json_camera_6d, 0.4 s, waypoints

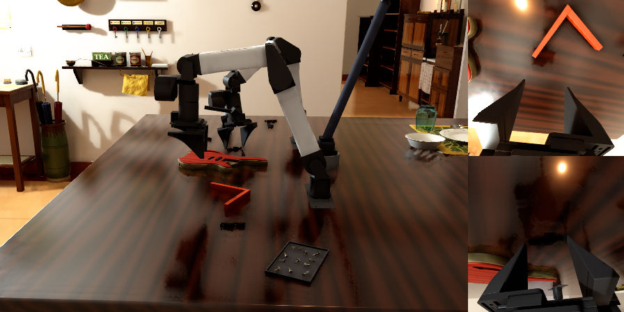R 1 -43 1848, 14 99 0, 87 -12 48, 75. L -89 -14 1359, -3 96 27, -5 26 -96, 75. Camera 1262, 1 -96 -28
{"right": {"position": [0.001, -0.043, 1.848], "rotation": [-0.476, 0.073, 0.876, 0.867, -0.124, 0.482], "gripper": 0.075}, "left": {"position": [-0.089, -0.014, 1.359], "rotation": [0.998, 0.046, -0.038, -0.049, 0.265, -0.963], "gripper": 0.075}}

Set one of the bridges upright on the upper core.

{"right": {"position": [0.001, -0.039, 1.849], "rotation": [-0.469, 0.070, 0.880, 0.870, -0.132, 0.474], "gripper": 0.075}, "left": {"position": [-0.089, -0.014, 1.359], "rotation": [0.998, 0.046, -0.039, -0.050, 0.265, -0.963], "gripper": 0.075}}
